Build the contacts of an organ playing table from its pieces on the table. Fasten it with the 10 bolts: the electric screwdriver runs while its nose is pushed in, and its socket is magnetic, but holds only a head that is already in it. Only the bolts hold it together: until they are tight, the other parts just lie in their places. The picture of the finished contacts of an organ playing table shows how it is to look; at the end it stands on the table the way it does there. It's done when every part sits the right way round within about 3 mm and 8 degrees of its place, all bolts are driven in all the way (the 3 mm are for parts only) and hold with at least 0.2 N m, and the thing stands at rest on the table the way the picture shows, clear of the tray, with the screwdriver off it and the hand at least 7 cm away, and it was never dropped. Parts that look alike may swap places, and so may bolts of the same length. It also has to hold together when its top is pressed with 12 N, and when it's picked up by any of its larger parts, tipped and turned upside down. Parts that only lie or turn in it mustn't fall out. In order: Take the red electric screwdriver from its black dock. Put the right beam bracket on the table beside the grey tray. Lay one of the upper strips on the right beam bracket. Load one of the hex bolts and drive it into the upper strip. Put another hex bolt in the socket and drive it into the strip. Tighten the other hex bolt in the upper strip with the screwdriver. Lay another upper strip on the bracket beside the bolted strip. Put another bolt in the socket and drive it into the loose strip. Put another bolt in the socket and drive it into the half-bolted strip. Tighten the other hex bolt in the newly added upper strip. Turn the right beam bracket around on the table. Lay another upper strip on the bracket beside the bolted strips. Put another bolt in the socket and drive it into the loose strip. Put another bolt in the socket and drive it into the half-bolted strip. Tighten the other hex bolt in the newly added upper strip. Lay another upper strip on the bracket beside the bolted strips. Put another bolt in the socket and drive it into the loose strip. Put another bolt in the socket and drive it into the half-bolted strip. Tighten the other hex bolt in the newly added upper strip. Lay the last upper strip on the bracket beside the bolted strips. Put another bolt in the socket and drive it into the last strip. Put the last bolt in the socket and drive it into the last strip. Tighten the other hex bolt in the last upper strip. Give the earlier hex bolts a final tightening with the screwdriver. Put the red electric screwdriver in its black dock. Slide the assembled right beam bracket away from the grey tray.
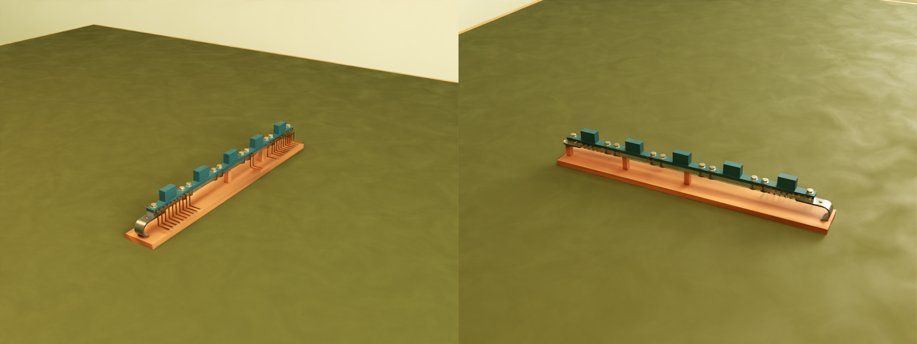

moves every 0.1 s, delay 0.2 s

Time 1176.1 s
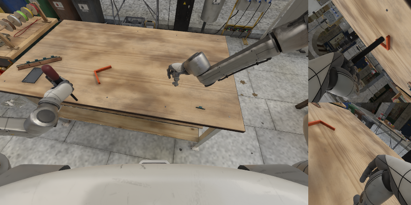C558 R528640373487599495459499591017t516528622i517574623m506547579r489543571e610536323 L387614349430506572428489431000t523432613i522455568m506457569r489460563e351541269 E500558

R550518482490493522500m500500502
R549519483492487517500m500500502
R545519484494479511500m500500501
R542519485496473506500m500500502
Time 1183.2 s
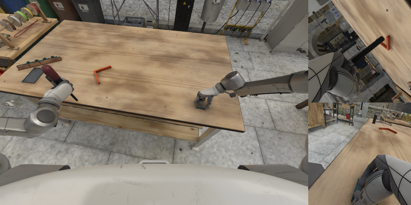C558 R573670345491595469403499523005t517535622i518565624m507548575r489544567e629564305 L386613349430505572428489431000t523432613i522455568m506457569r490459563e350541269 E500558

R499498494524500494500 Lr499496497
R499499494524500494500
R499499493525500494500
R499500493525500494500t500503500 Lm500493495
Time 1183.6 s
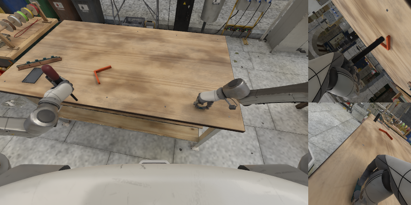C558 R573670345501600505403500523005t517535622i518565624m507548575r489544567e639560295 L386614349430505572428489431000t523432613i522455568m506457569r489459563e350541270 E500558

R499501494525500494500t500503500
R499502494524500494500t500502500
R500503494524500494500t500502499
R499504495522500494500t499502499 Lr499497496
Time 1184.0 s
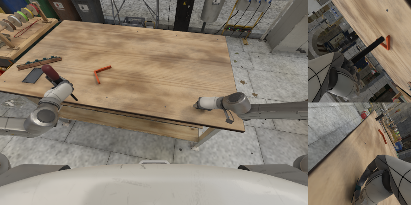C558 R572669345511591540403501523004t517536622i518565624m507548575r489544567e645565283 L386614349430505572428489431000t523432613i522455568m506457569r489459563e350541270 E500558

R499504496517500496500t499502499e500524481
R499503497512500497500t499502499
R500502498506500498500t499503499
Rt499502500 Li499500499r500496496
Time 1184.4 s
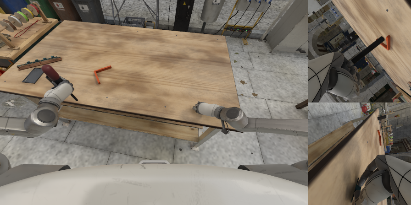C558 R572669344517575564403502524004t517536622i519564624m507548575r489544567e647577272 L386614349430505572428489431000t523432613i522455568m506457569r489460563e350542270 E500558

Rt500501500i500499500
Rt500499500i500501500
hold
Rt500499500i500501500
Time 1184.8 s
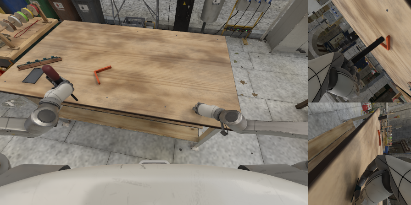C558 R572669344518572567403502524004t517536622i519564624m507548575r489544567e647579270 L386614349430505572428489431000t523432613i522455568m506457569r489459563e350542270 E500558

Rt500498500i500502500
Rt499496500i499503500
Rt499492500i499508500m500500501r500500501
Ri499506500m500500502r500499503
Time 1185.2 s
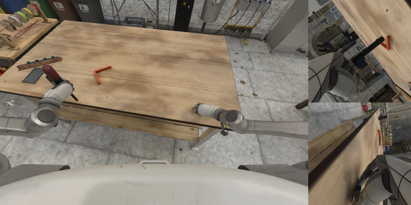C558 R572670344518572567403502524006t517535622i519566624m507548575r489544567e647579270 L386614349430505572428489431000t523432613i522455568m506457569r489459563e350542270 E500558

Rt499497500m500499504 Lr500496497
Rr500499503 Li500500498
R500498499m500500503r500500502
R500497499
hold
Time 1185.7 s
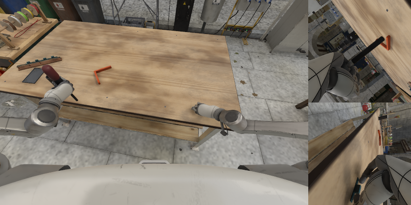C558 R572670344518572567403502524015t516528622i518573624m507547578r489543570e646579270 L386614349430505572428489431000t523432613i522455568m506457569r490459563e350542270 E500558

hold
Li500500499
hold
hold
hold
Lr499497496
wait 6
R501497499
